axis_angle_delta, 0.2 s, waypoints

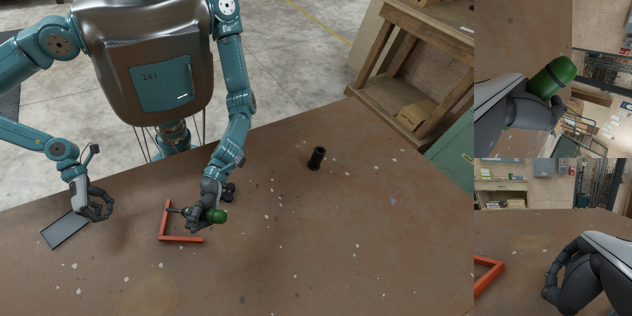R 463 -275 65, 41 53 -74, 86 -49 12, 0, tips 18 40 106, 20 52 108, 6 45 63. L 652 -104 227, 33 -85 42, -63 13 76, 0, tips 35 -64 102, 20 -38 67, 5 -38 65. Base. Camera 893 -102 744, -54 28 -79, 43 90 3

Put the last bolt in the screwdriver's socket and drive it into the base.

right position: 1.6 4.5 0.9; rotation: 0.63 -0.54 -0.56 9.0; thumb: 0.0 0.5 -0.2; index: 0.0 -0.4 -0.2; middle: 0.0 0.0 0.0
left position: 0.0 0.0 0.1; rotation: 0.87 0.48 -0.04 0.2; thumb: -0.1 -0.1 -0.1; index: 0.1 -0.8 -0.8; middle: 0.1 -0.9 -0.9
base: 0.0 0.0 0.0
